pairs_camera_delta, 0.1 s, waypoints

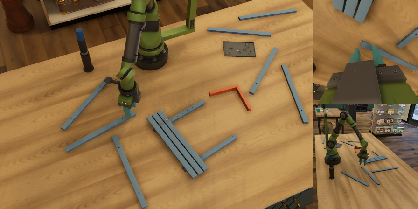R -106 18 1357, 0 58 82, -31 78 -55, 38. Camera 1171, -1 -57 -82

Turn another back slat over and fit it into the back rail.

position x=-4 y=+2 z=-2 rotation rx=+0.2 ry=+14.0 rz=+19.8
